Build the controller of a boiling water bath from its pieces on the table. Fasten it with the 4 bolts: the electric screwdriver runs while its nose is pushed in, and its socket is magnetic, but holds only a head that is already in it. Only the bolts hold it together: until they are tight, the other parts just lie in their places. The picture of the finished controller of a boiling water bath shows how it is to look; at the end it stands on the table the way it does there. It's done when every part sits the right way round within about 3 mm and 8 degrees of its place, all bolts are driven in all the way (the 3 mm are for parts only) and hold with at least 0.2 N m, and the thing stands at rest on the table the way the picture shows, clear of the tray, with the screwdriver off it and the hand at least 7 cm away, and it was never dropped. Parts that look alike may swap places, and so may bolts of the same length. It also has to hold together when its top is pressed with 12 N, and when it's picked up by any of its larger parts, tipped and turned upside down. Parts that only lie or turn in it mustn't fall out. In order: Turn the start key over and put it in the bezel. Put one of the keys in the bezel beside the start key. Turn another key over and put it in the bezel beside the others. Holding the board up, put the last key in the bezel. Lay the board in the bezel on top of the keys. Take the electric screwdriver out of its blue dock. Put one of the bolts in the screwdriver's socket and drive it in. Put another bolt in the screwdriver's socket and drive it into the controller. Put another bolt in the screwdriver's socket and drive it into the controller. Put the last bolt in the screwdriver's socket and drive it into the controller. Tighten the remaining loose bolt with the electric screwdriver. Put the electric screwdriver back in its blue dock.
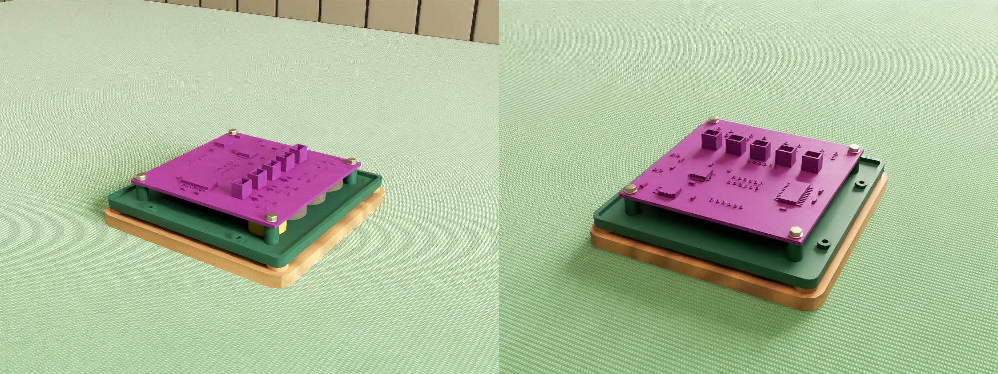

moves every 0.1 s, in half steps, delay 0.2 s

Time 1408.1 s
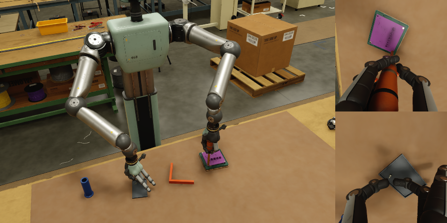C537 R442794492502600500585499448006t500487629i523601630m500511631r477603629e380687519 L540762515495600506553507415022t500518645i523509641m500478647r477508641e566648569

hold
hold
Li500501499
hold
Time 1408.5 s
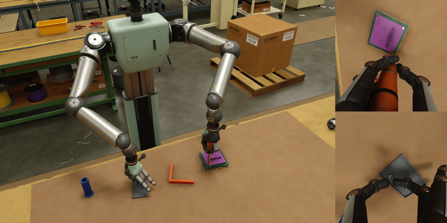C537 R442794492502600500585499448006t500487629i523601630m500511631r477603629e380687519 L540762515495600506553507415022t500518645i523508642m500478647r477508641e566648569

hold
hold
Li500499500
Li500499501
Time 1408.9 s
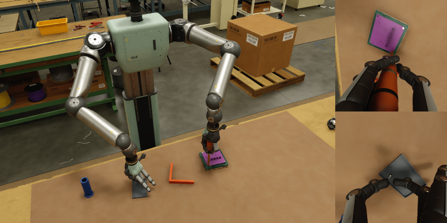C537 R442794492502600500585499448006t500487629i523601630m500511631r477603629e380687519 L540762515495600506553507415022t500518645i523508641m500478647r477508641e566648569

hold
hold
Li500501499
hold
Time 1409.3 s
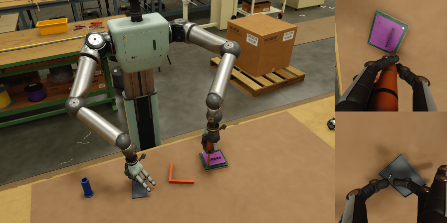C537 R442794492502600500585499448006t500487629i523601630m500511631r477603629e380687519 L540762515495600506553507415022t500518645i523508642m500478647r477508641e566648569

hold
Li500500501
hold
hold
